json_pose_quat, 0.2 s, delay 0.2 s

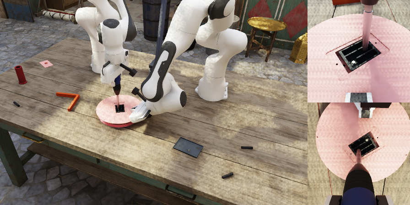R 419 -39 945, 0 1 -100, 100 1 0, 37. L 432 58 812, 0 -87 -49, -100 1 0, 0. Camera 1332 540 1603, -74 -31 -59, -40 92 2
{"right": {"position": [0.419, -0.039, 0.945], "rotation": [0.003, -0.703, -0.711, -0.005], "gripper": 0.037}, "left": {"position": [0.432, 0.058, 0.812], "rotation": [0.356, 0.609, -0.614, 0.356], "gripper": 0.000}}

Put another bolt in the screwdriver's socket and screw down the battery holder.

{"right": {"position": [0.418, -0.039, 0.941], "rotation": [0.003, -0.703, -0.711, -0.008], "gripper": 0.028}, "left": {"position": [0.431, 0.058, 0.808], "rotation": [0.355, 0.610, -0.614, 0.353]}}
